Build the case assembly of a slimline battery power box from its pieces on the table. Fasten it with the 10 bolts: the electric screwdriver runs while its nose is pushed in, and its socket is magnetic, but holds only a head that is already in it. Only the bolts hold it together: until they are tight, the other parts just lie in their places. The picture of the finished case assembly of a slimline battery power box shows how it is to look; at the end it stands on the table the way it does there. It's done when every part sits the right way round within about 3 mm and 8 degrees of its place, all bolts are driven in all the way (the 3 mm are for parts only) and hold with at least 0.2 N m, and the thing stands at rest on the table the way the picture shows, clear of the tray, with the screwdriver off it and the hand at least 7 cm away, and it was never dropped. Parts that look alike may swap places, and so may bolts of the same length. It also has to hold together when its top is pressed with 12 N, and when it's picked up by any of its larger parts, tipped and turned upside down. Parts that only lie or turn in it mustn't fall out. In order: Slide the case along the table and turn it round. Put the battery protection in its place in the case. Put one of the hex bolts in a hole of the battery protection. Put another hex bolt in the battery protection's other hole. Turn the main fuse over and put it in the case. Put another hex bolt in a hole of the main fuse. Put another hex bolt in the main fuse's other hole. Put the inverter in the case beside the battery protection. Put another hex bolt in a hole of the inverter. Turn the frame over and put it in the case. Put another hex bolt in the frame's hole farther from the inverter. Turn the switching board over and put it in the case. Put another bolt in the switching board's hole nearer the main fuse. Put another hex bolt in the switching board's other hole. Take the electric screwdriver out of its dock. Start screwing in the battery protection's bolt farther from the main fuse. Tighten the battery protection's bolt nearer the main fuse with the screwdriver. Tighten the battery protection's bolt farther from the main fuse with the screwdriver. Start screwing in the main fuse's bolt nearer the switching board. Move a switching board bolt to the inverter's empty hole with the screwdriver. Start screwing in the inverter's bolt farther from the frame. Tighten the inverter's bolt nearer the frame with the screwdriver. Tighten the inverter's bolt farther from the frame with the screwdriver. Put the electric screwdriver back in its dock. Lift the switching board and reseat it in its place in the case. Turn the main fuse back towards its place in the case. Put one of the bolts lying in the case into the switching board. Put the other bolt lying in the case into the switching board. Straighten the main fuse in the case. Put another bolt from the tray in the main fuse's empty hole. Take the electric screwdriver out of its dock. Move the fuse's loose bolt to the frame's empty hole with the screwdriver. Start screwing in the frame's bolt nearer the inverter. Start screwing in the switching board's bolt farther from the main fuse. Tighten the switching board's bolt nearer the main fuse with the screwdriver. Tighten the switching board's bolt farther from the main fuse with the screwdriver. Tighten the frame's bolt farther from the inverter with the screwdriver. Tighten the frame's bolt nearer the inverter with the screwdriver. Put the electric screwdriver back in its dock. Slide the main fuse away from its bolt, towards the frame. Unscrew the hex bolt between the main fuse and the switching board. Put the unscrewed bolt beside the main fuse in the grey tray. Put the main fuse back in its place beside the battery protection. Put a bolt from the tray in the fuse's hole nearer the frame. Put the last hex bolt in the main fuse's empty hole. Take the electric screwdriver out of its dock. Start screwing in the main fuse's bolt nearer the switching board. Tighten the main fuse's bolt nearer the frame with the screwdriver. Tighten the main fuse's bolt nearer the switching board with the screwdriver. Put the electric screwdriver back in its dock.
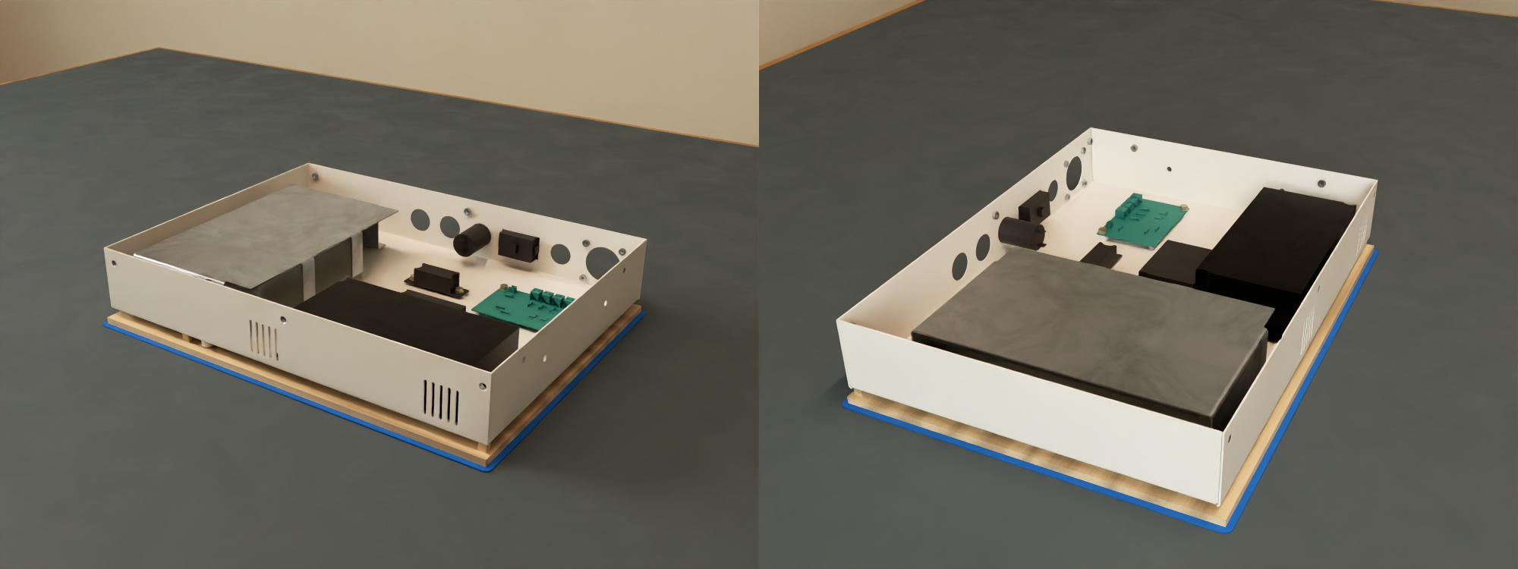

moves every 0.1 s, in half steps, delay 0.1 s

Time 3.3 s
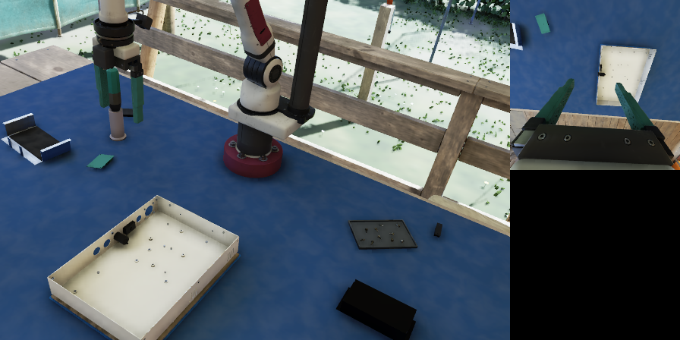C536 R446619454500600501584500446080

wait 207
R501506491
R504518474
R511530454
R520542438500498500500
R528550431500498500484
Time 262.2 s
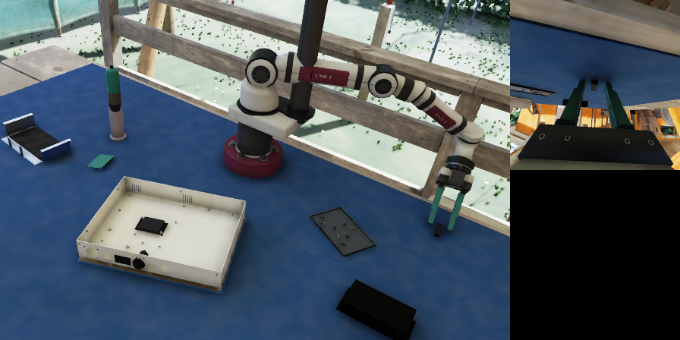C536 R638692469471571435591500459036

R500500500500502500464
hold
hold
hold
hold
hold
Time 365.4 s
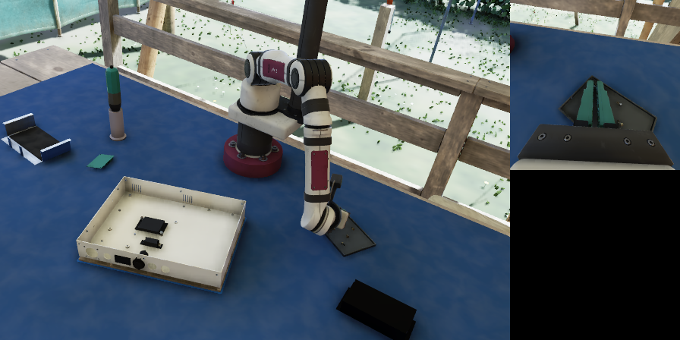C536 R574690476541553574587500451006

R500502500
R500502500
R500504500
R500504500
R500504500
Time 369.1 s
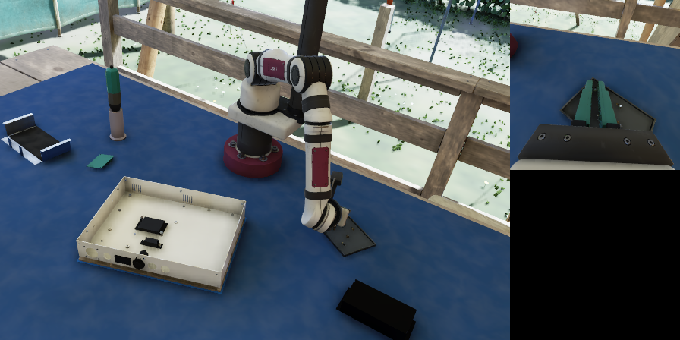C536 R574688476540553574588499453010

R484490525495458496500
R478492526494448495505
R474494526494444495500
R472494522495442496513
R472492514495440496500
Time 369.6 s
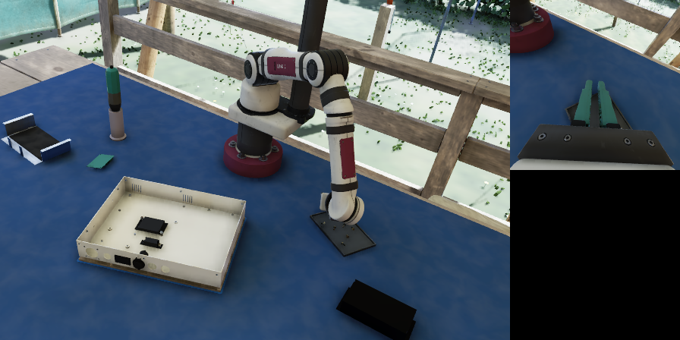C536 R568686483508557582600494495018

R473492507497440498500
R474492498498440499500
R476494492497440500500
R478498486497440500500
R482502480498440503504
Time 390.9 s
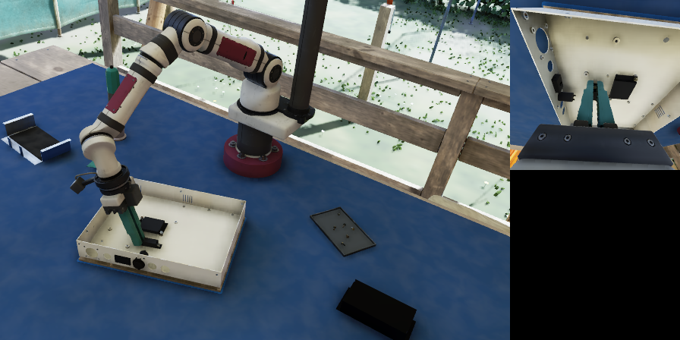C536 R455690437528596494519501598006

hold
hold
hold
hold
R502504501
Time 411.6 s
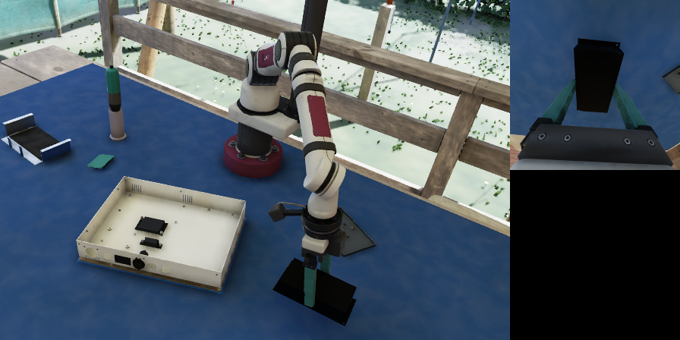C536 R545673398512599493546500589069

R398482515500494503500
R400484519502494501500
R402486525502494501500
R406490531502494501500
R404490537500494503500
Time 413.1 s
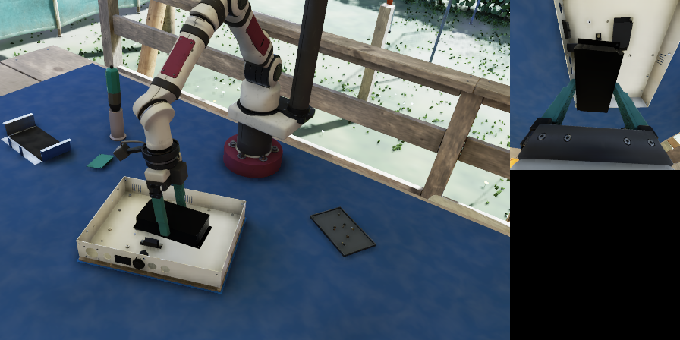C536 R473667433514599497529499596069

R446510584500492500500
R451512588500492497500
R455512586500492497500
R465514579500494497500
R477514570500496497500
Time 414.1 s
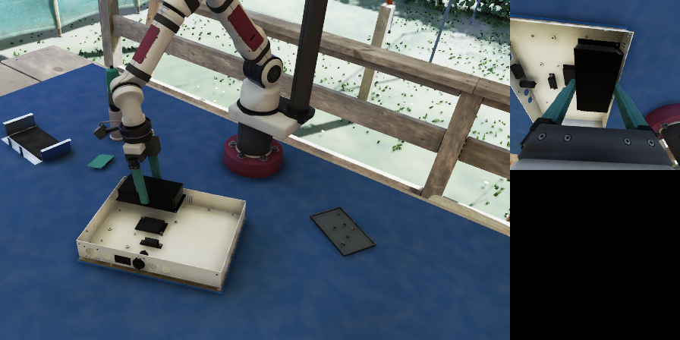C536 R457677465517599497520499598069

hold
hold
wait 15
R500500500
R498510499498498499500
R498520499
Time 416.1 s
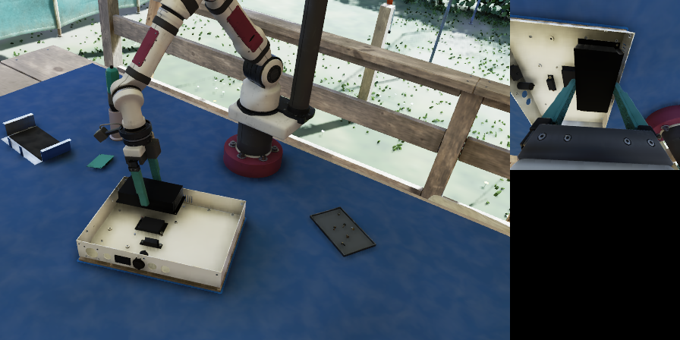C536 R457679465517599497520499598069

R498522499
R500516500
hold
hold
hold
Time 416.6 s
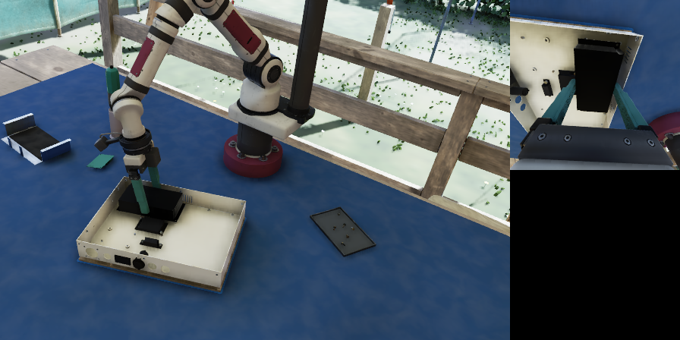C536 R457684465517598497519500598069

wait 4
R500496500
R500498500
R500500500
R500500500500502500500
R498500499
R499500502
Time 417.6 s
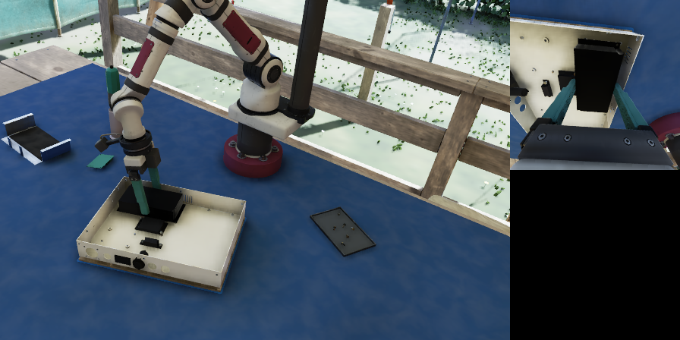C536 R457685465517598497520500598069

R499500502
hold
R500498500
R500500500
hold
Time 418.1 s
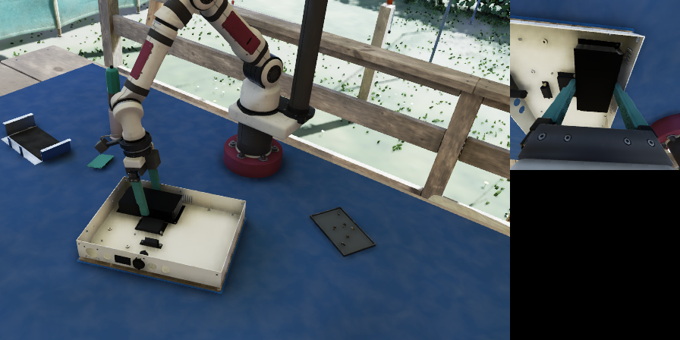C536 R457686465517598497520500598069

R500498500
R500500500
hold
R500502500
hold
R500496500
hold
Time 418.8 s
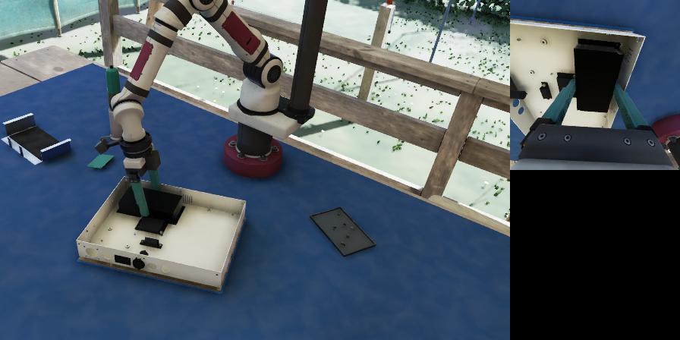C536 R457686465517599497520500598069

hold
hold
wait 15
R500500500500500500514
R498500499500500500505
R500500497
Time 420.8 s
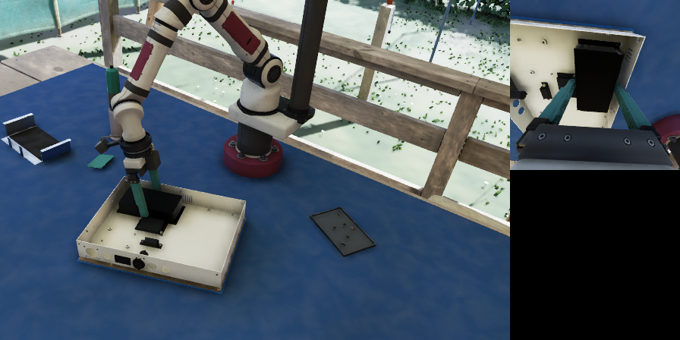C536 R457686465516599497520500598078

hold
hold
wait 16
R500498500
R500482500
R500464500
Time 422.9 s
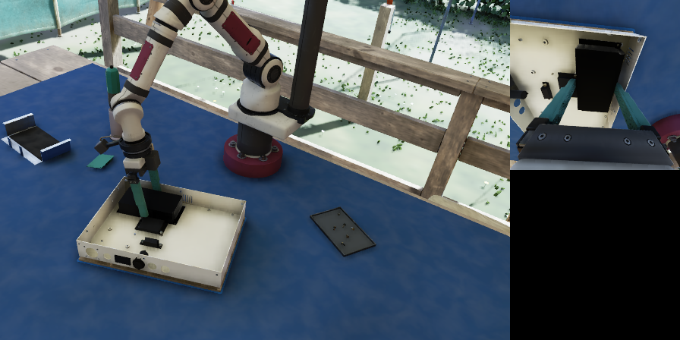C536 R457686465517599497520500598074

R499462502
R499466502501502498500
R498468499501508498500
R500468497503516500500
R500474497506526499500
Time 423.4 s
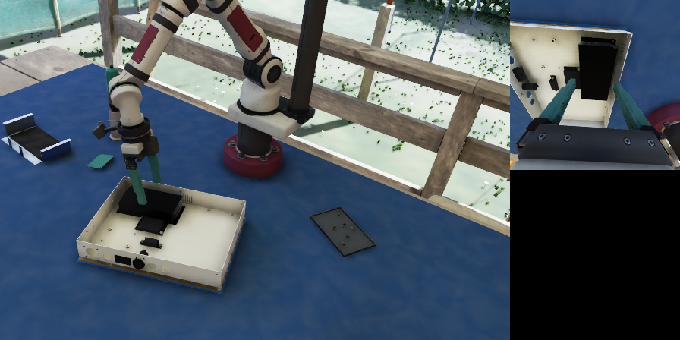C536 R456676465517599496524499597074

R500480497507534500503
R500488497507536500500
R500496497507536497504
R500500497507536497500
R498502499507536500500
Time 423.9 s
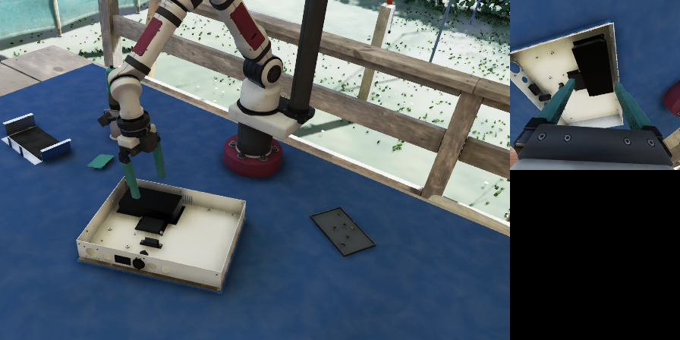C536 R456672464516599497553493584078

R498502499507538500500
R500502497507538500500
R500500497507536500500
R500500497504536501500
R500500497504536501500
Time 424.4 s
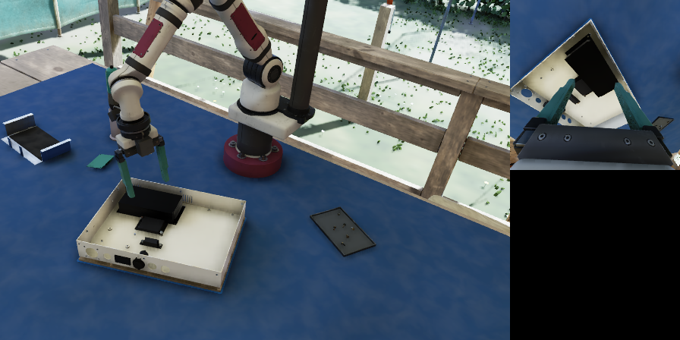C536 R456672463515599498579489560078

R500500497506536499500
R500500497507536500500
R498500496507536500500
R498500496504538501500
R500502497504538501500
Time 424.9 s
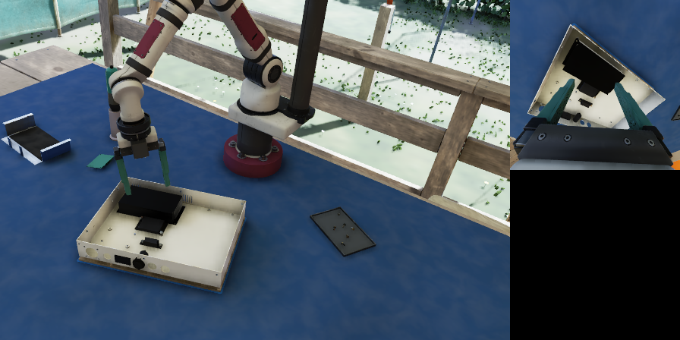C536 R456672462514599499595487529078

R500502497506536499500
R498502499506536499500
R498500499504536501500
R500500497504538501500
R500500497504538501500
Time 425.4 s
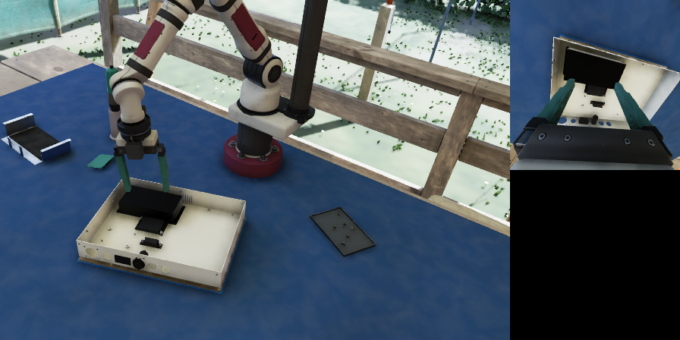C536 R456673462513599499599487494078

R500500497504536501500
R500500497504536501500
R498500499504536501500
R498500499504536501500
R500500497504538501500
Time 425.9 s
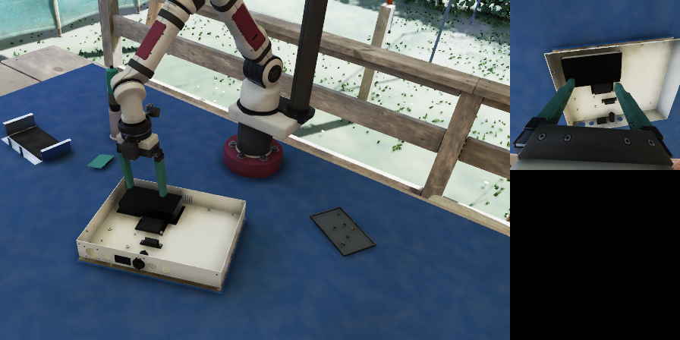C536 R455673461511599498591489459078

R498502496504538501500
R498502496504536501500
R500500497504536501500
R501500496504538501500
R501500496504538501500
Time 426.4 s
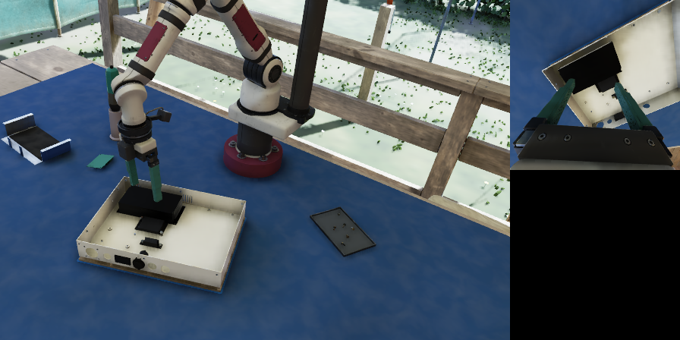C536 R455673460510600499571492430078

R500500497504536501500
R500500497503536500500
R500500497503536500500
R500500497504538501500
R500500497503538502500
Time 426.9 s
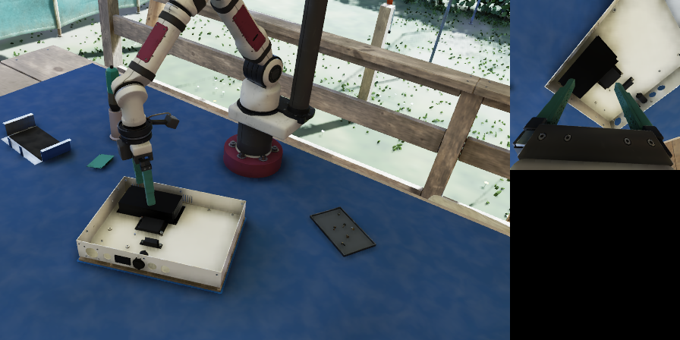C536 R455673459509600499542496409078

R500500497502536501500
R498500496502536501500
R498500496504538501500
R501500496504538501500
R501500496502536501500
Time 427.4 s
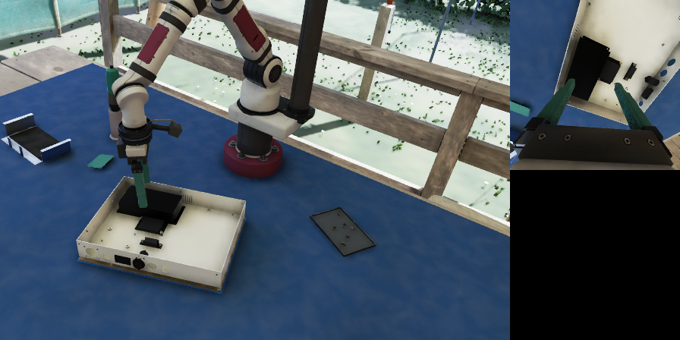C536 R455673458507600500508499400078

R500500497502536501500
R500500497502538501500
R500500497502538501500
R500500497502536501500
R498502496503536502500
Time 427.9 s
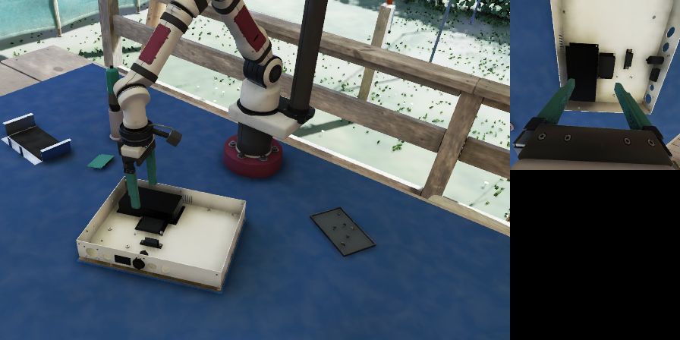C536 R455673457506600499473501404078

R498502496503538502500
R500500497502538501500
R500500497502536501500
R500500497502536501500
R500500497502538501500
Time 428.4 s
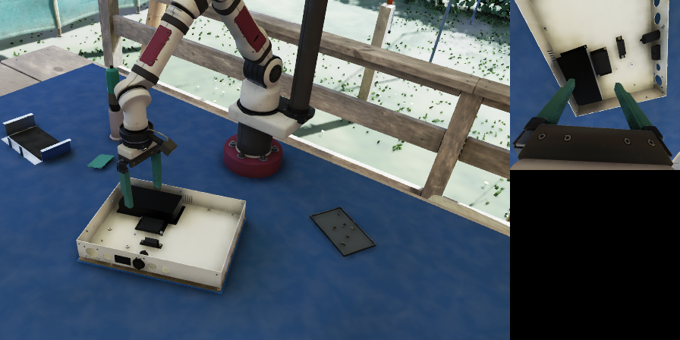C536 R454673457504600500441502419078

R500500497502538501500
R500500497502536501500
R500500497502536501500
R500500497500538503500
R501500496500538503500
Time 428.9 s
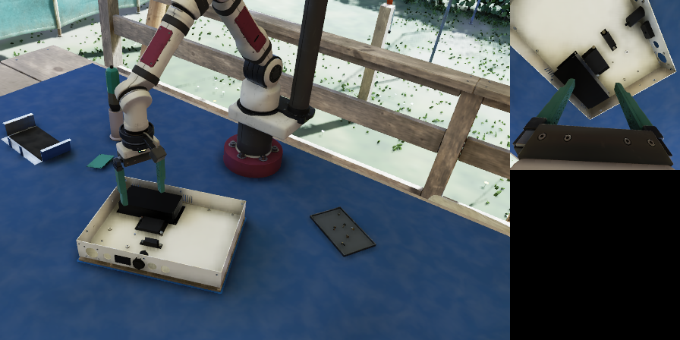C536 R454673456502600500417502445078

R501500496500538500500
R498500496500536500500
R498502496502536501500
R500502497502538501500
R500500497500538503500
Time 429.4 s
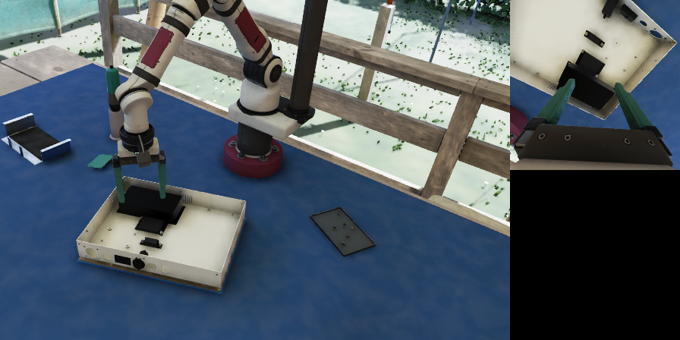C536 R454674455501600500403501477078

R500500497500536503500
R501506496499536502500
R501510496500536500500
R500516497500530500500
R500522497499524502500
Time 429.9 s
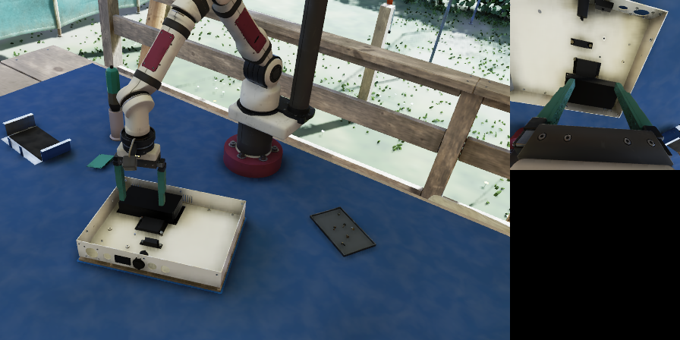C536 R454675454500600500401500512078

R500528497499514502500
R500530500
R500520500500500500500
R500508500
hold
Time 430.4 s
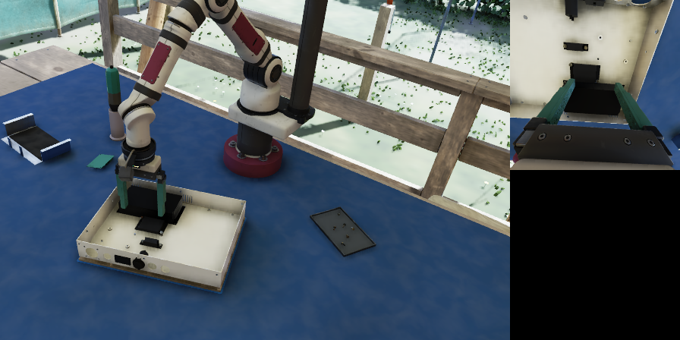C536 R454681453499600500402499520078

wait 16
R500504500
R500514500
R502520501502498501500
R502520501
R500518500
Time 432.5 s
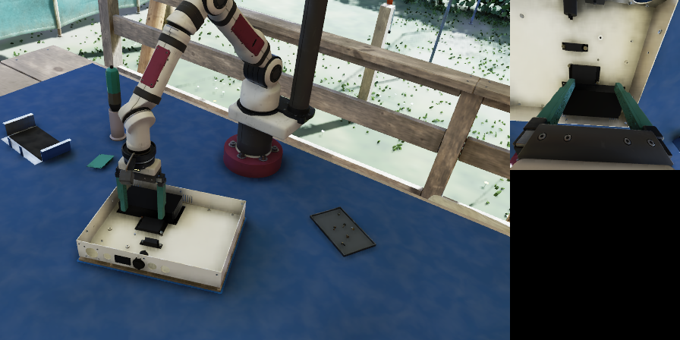C536 R454684453499600501402499519078

R497512500
R499508502
R500502503
R502500504
R503500507
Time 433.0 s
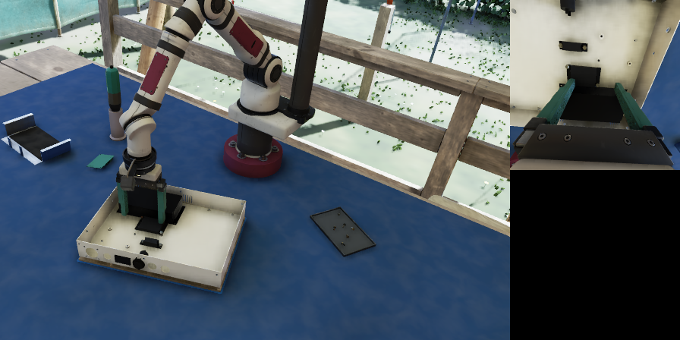C536 R454687454499600501402499519078

R503500507
R503500507
R503500507500500500500
hold
hold
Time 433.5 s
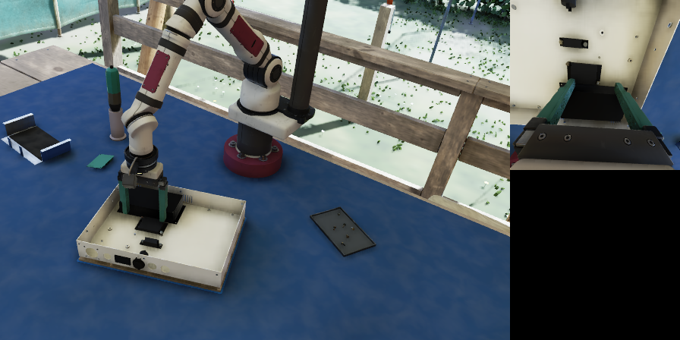C536 R454687455498600500402499519078

R500500503
hold
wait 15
R500500503
hold
R500500503
